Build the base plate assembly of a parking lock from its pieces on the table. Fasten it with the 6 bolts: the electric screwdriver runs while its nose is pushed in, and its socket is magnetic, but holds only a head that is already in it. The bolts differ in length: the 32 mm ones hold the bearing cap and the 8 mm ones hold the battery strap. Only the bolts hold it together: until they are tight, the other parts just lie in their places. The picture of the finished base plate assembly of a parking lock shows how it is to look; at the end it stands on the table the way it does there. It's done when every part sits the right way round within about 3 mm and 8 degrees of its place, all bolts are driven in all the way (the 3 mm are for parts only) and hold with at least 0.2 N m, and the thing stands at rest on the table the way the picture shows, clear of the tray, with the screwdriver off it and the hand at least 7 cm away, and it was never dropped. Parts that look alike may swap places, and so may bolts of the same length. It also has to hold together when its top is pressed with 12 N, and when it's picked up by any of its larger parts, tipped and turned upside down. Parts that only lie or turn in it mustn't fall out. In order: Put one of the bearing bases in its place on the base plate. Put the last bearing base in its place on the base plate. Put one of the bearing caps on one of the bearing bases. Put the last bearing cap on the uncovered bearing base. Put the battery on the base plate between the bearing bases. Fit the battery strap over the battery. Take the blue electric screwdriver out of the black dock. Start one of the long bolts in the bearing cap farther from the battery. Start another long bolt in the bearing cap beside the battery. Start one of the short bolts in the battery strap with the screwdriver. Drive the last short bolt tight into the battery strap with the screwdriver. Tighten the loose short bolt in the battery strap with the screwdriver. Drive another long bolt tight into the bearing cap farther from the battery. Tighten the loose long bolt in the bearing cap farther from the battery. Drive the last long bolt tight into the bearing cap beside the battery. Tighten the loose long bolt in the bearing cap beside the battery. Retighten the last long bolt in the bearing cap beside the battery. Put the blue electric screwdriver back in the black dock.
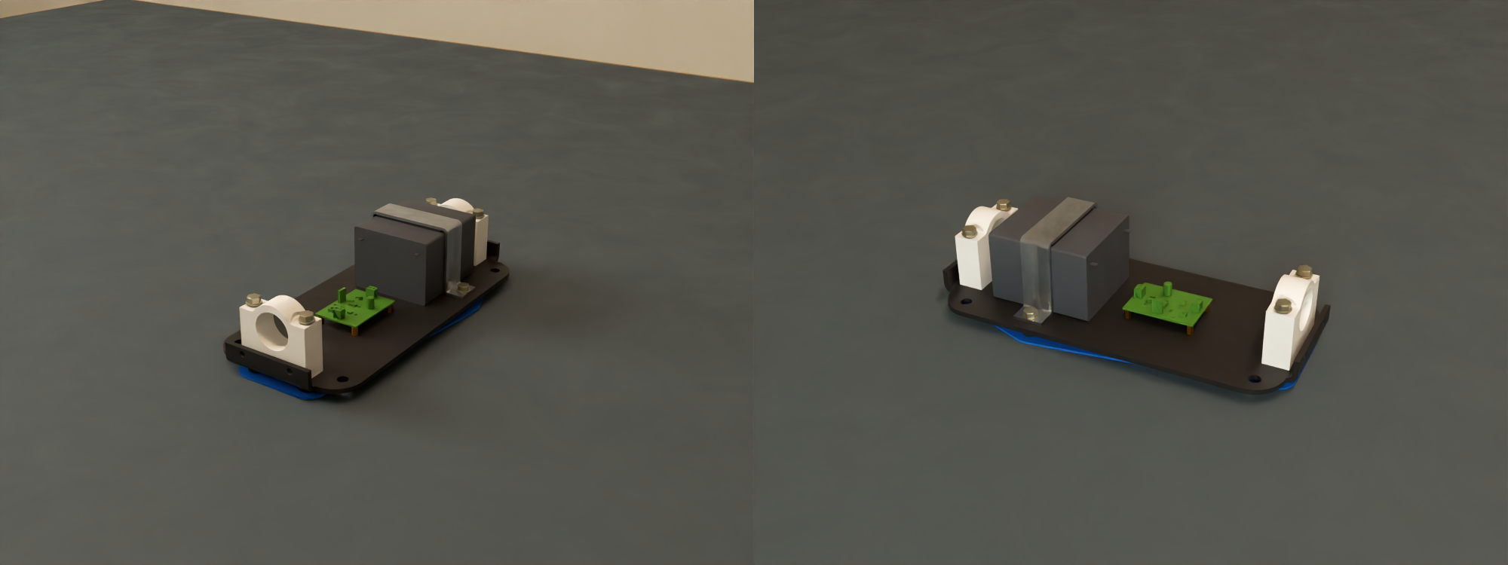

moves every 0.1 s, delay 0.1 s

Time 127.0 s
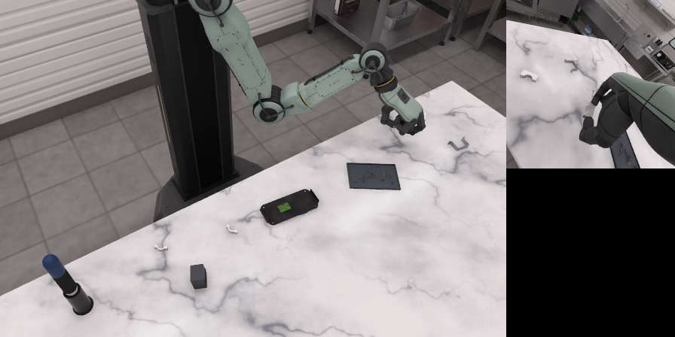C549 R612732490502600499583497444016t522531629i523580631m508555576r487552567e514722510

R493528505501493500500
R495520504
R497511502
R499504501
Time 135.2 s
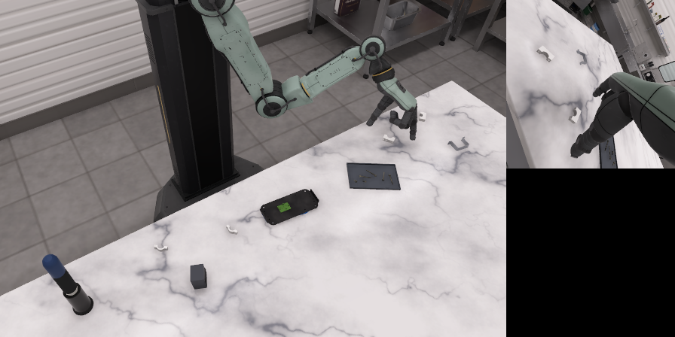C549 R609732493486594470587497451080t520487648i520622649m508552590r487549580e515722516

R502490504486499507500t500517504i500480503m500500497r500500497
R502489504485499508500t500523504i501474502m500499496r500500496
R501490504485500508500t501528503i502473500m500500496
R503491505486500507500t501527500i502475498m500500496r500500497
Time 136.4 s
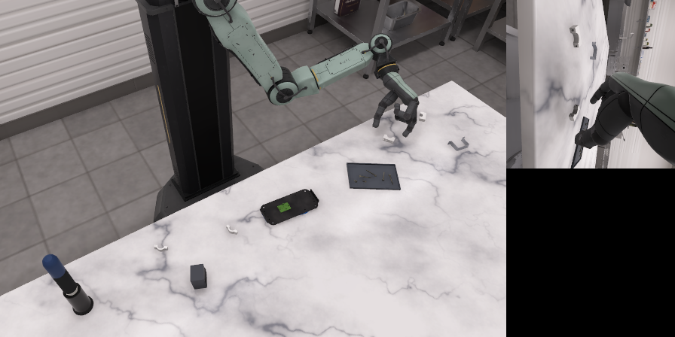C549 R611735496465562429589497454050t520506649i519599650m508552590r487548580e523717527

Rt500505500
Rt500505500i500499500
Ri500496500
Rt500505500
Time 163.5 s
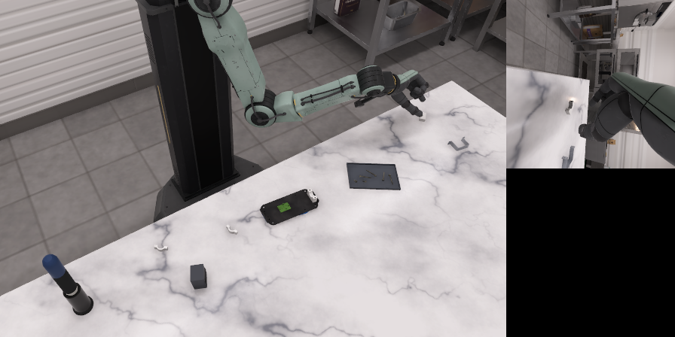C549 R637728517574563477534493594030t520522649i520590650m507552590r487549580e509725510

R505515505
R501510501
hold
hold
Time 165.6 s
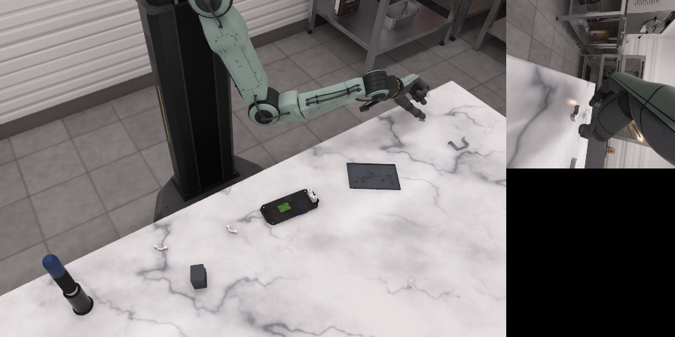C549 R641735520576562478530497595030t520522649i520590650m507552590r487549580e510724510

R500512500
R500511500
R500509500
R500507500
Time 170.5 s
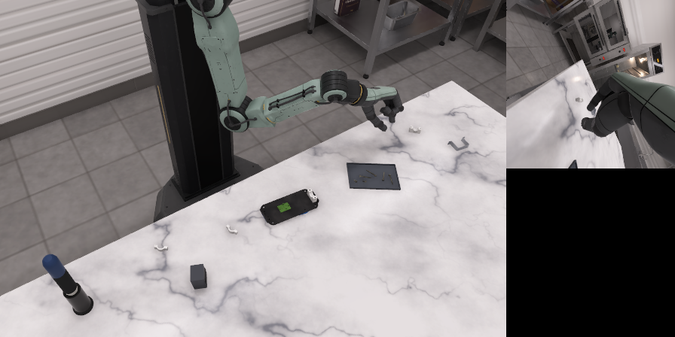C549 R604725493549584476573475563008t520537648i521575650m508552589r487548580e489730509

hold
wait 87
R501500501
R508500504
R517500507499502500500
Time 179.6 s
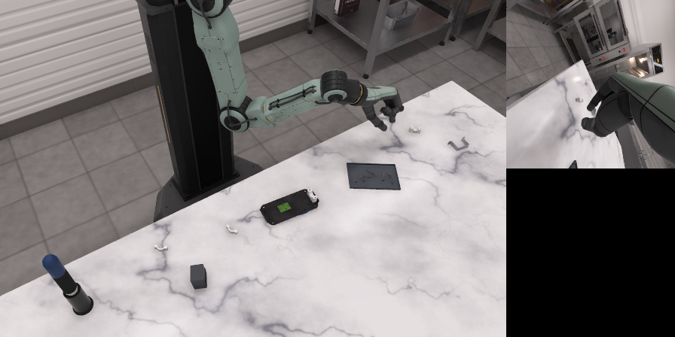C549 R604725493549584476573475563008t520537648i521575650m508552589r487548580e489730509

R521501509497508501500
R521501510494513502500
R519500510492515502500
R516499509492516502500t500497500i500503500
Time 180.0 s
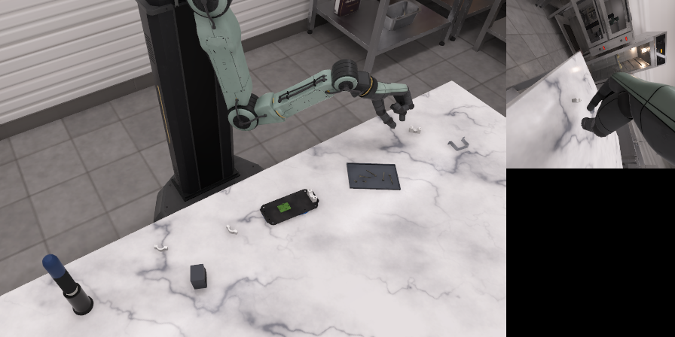C549 R613726496543583465582481554008t520537648i521575650m508552590r487548580e495729509

R514499508492516501500t500494500i499506500
R514500508492516501500t500497500i500503500
R514501508493516502500t500496500i499504500
R513501508493516502500
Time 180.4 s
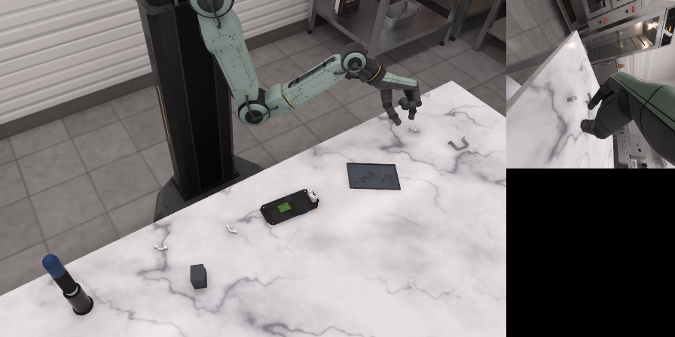C549 R619726499529579447593488534014t520532648i521580650m508553590r487548580e502727514

R513500507492516502500t500494500i499506500
R514500507492516502500t500492500i499508500
R515501507492516502500t500492500i500508500
R515502507492516502500i500505500
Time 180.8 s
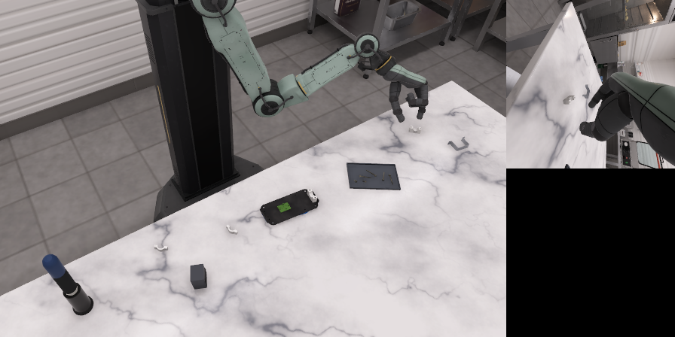C549 R624726501512573433599494511025t519526648i519587650m508553590r487548580e512724519

R516503507492516502500
R517505506493516502500
R516511506493514501500
R513515505494511501500
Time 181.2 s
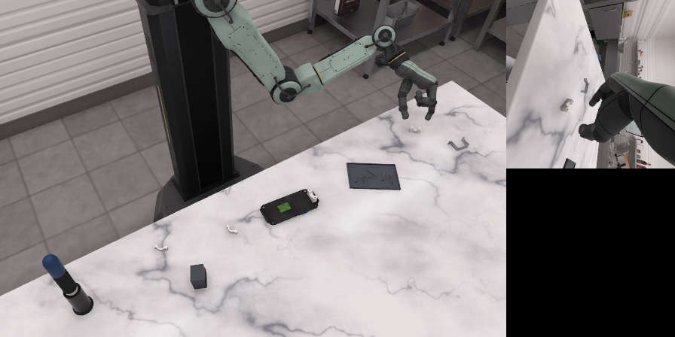C549 R631727504491565425599497486030t519522648i520590650m508553590r487548580e526717527

R507516503497506501500
R502513501
R500508500
hold
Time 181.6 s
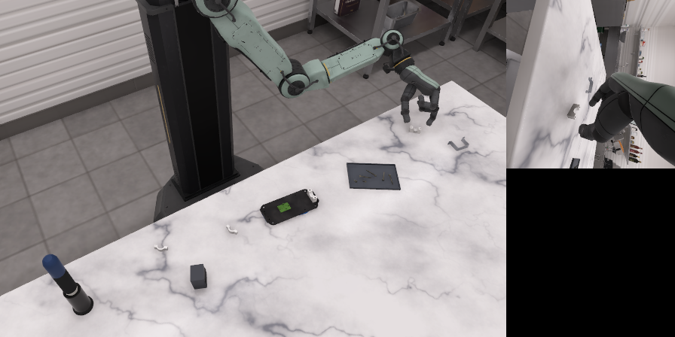C549 R633733505484562423598498479030t519522648i520590650m508553590r487548580e531712530

R500500500
hold
hold
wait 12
R500505500
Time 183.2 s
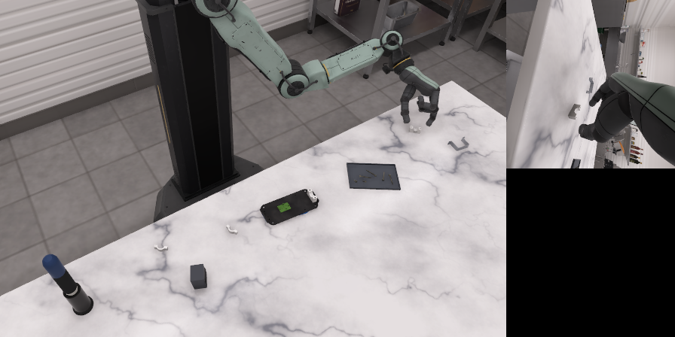C549 R633734505485562423598498479030t519522648i520590650m508553590r487548580e531713530

R500511500
R500513500
R500512500
R500510500
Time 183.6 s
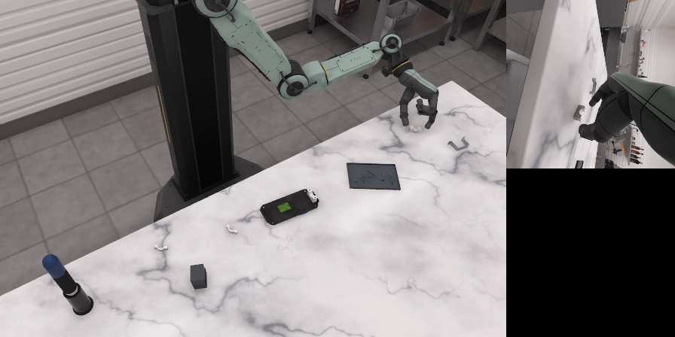C549 R633737505485562423598498479030t519522648i520590650m508553590r487548580e531713529

R500507500
R500504500
hold
hold
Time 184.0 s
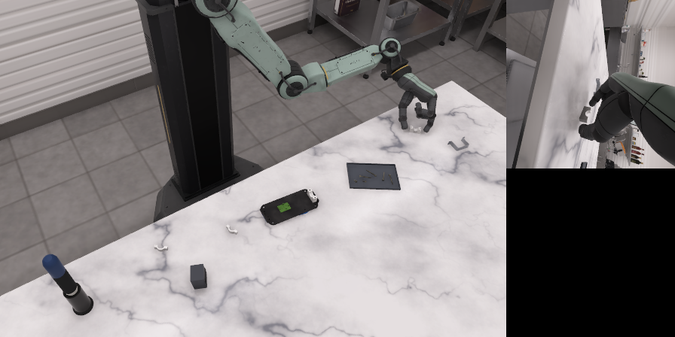C549 R634741505485562423598498479030t519522648i520590650m508553590r487548580e530713529

Rt500503500i500498500
Rt500506500i500495500
Rt500509500i500491500
Rt500510500i501490500
Rt500502500i500496500
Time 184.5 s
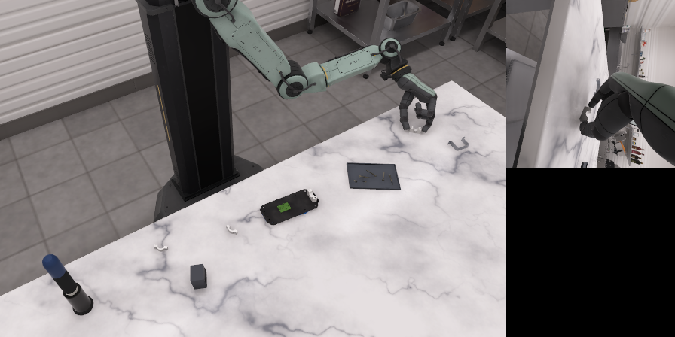C549 R634741505485562423598498479020t520529648i520584650m508552590r487548580e530713529

Rt500502500i500497500m500500499r500500499
Rt501505499i501494499m500499496r500500496
hold
Rt501508498i501493498m500500496r500500496
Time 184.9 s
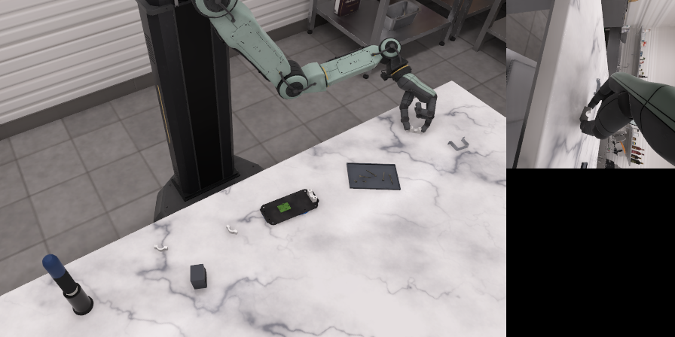C549 R634741505485562423598498479016t520531648i520581650m508552587r487548577e530713529

Rm500500496r500500497
Rt500508499m500500496r500500497
Rt500507499i501493499m500500496r500501497
Rm500500496r500501497
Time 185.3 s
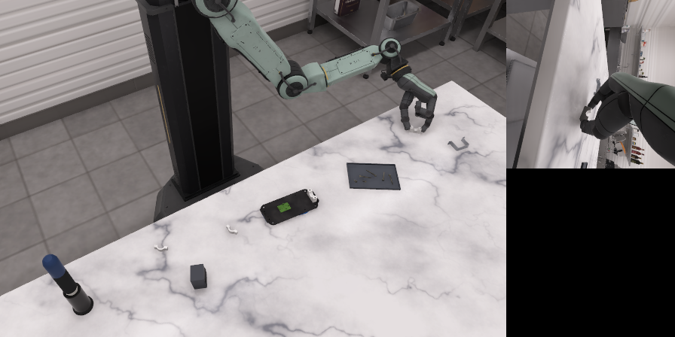C549 R634741505485562423598498479016t520531648i520581650m509552582r487548573e530713529

Rm500500496r500501497
Rm500500497r500501497
Rm500501497
Rr500501498
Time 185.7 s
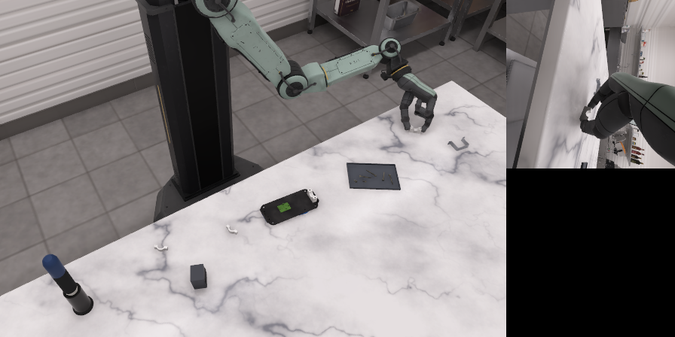C549 R634741505485562423598498479016t519531648i520581650m509552577r487550569e530713529

Rm500502499r500502499
R499498499
R497492498
R493485495500501500500t501507499
R485478490500503500500
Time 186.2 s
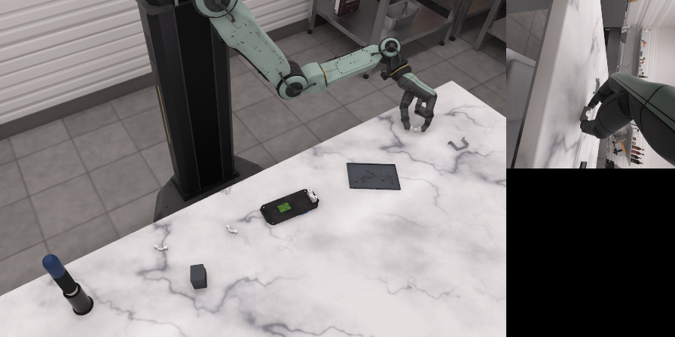C549 R633739504485562423598498479017t519531648i520581650m509554576r487552568e530714529

R476474483499505500500
R469476477499506500500
R464481473500507500500
R461488472500508500500
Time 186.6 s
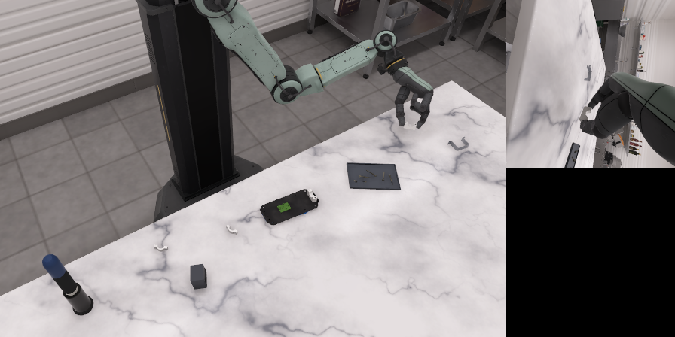C549 R623729498481562424596497474017t520531649i520581650m509554576r487552568e525717526

R459493472499509501500
R459496471499509501500
R459498471499510501500
R459499471499511501500
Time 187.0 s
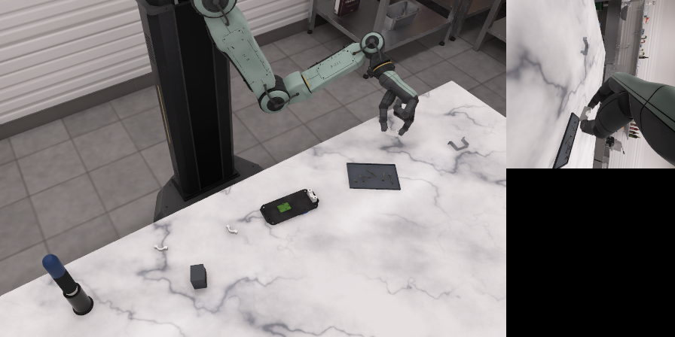C549 R605726486473563427593497463017t520531649i520581650m509554576r487552568e515722521

R460500471499511501500
R459500471500511501500
R458500470500511501500
R459500470499511500500
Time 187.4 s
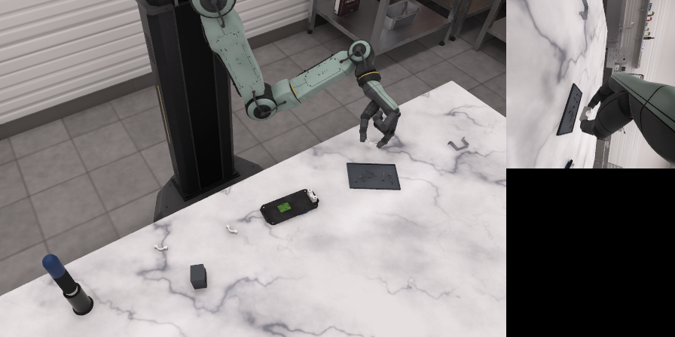C549 R587725473461563432586498449017t520531649i520581650m509554576r487552568e506726517

R459500470499512500500
R459500470499512501500
R460500469499511501500
R460500469500511501500
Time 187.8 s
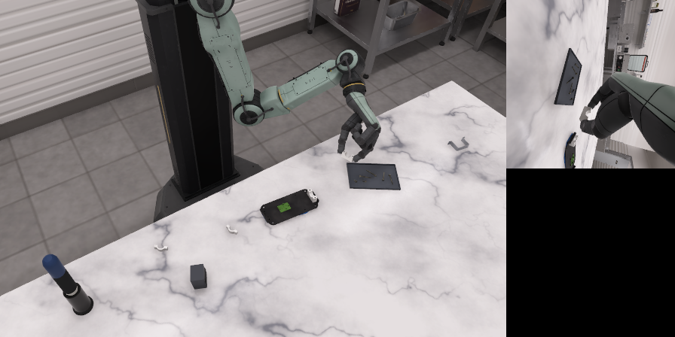C549 R568725461451563439576497435017t520531649i520581650m509554576r487552568e497729514

R460501469500511501500
R460501470499510500500
R460500471499510500500
R459500471499510501500
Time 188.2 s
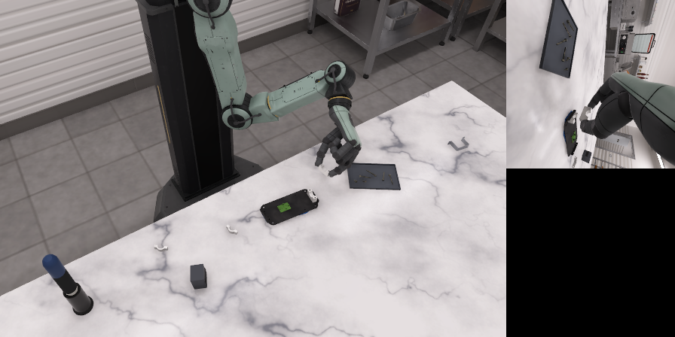C549 R550726448442563448565498424017t520531649i520581650m509554576r487552568e488730511

R458501470499509501500
R459502470499508500500
R460504470499508500500
R460505471499507501500
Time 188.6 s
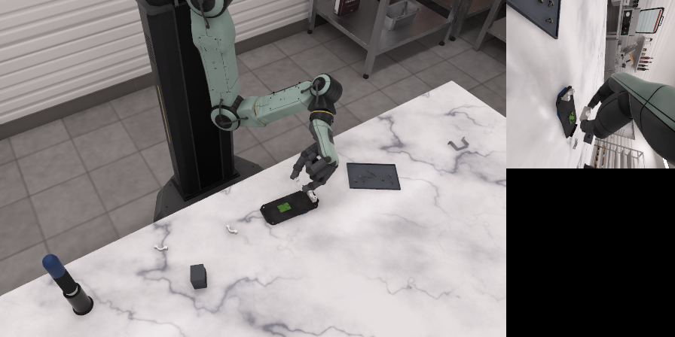C549 R531726436435563457554498416017t520531649i520581650m509554576r487552568e481731511

R460508472500506501500
R466513477499505500500
R476517482499504500500
R487517490
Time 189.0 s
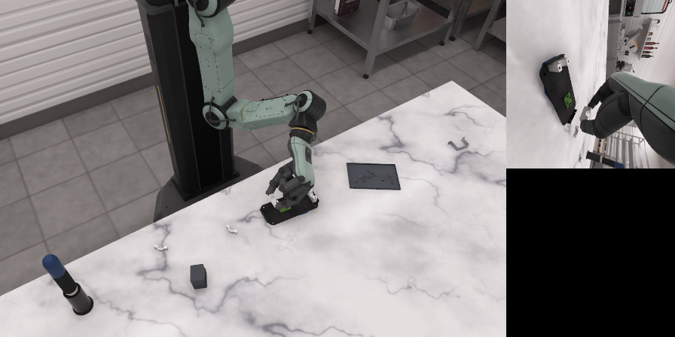C549 R514730424431563463545498411017t520531649i520581650m509554576r487552568e475731514

R495514496
R499508499
R500503500
hold
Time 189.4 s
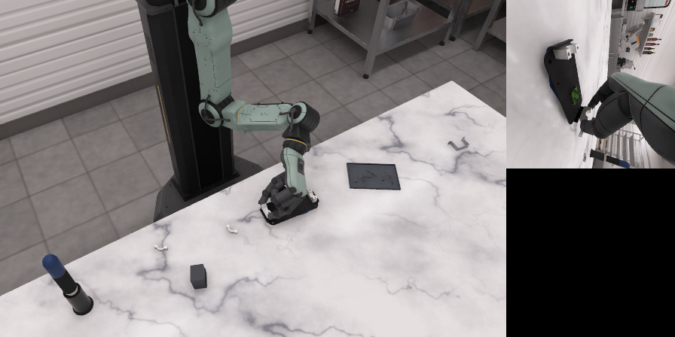C549 R511736422430562464544498410017t520531649i520581650m509554576r487552568e472731516

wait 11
Rt501507498
hold
hold
hold
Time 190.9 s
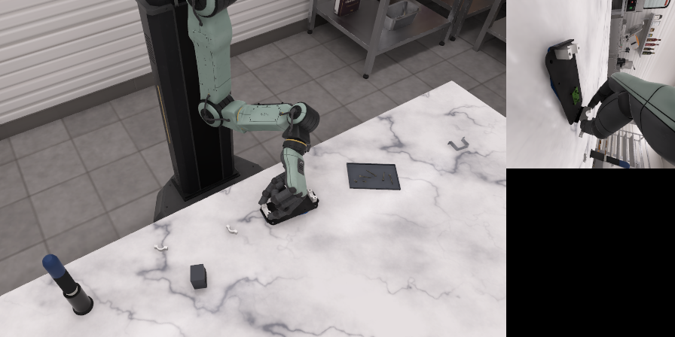C549 R511736422430562464544498410016t520532648i520581650m509554576r487552568e472731516

Rt501507499
hold
hold
hold
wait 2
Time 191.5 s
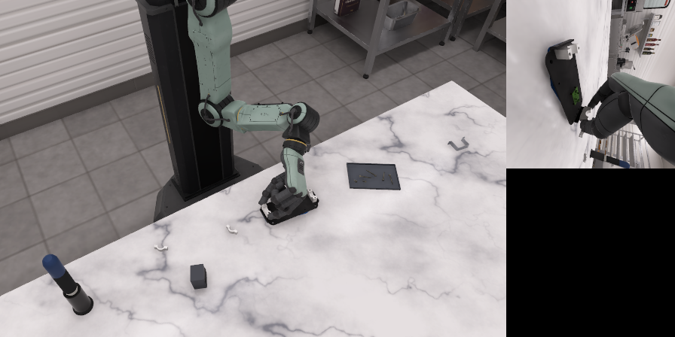C549 R511736422430562464544498410017t520532648i520581650m509554576r487552568e472731516

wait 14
R500502500
R501505499
R501506499
R500504500
R499504501
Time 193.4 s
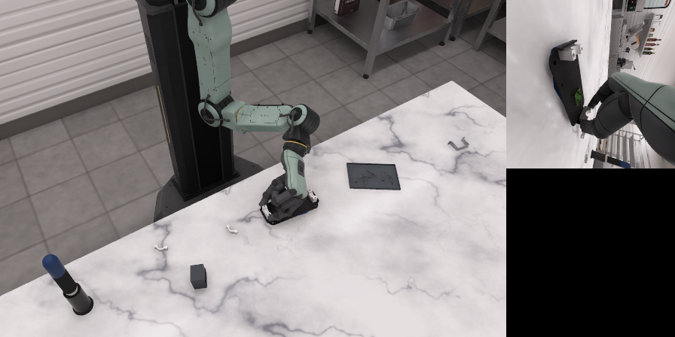C549 R511737421430562464544498410017t520532648i520581650m509554576r487552568e472731516

R500503500
R500502500
hold
hold
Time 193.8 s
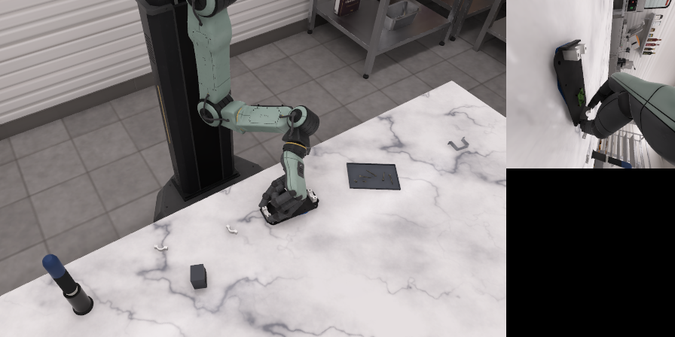C549 R511739421430562464544498410017t520532648i520581650m509554576r487552568e472731516

hold
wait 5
Rt500507498
hold
hold
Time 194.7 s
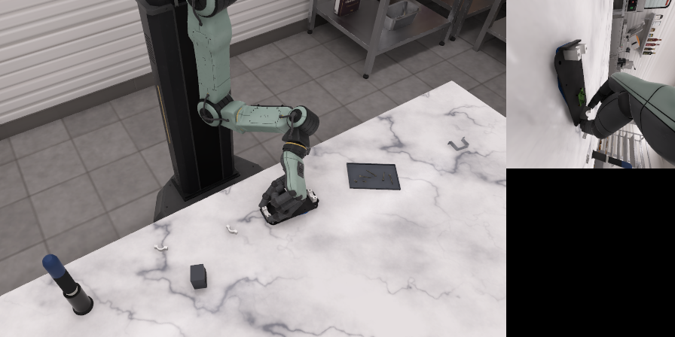C549 R511739421430562464544498410016t520532648i520581650m509554576r487552568e471731517

Rt500507499
hold
hold
hold
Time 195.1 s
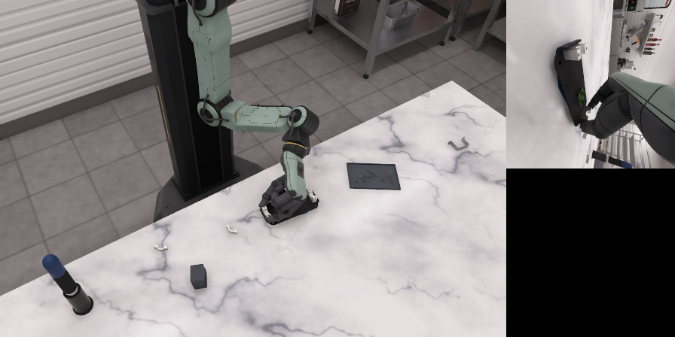C549 R511739421430562464544498410016t520532648i520581650m509554576r487552568e471731517

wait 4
Rt500506499i500494499
Rt500502500i500498500
Rt500499500i500501500
hold
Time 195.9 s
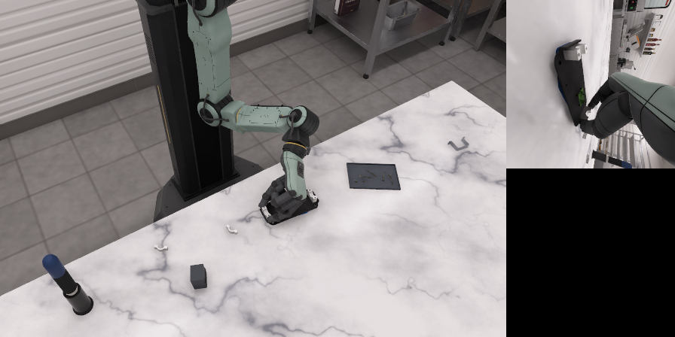C549 R511739421430562464544498410017t520531649i520582650m509554576r487552568e471731517

Rt500499500i500501500
Rt500499500
Rt500497500i500503500
Rt500494500i500505500m500499503r500499503
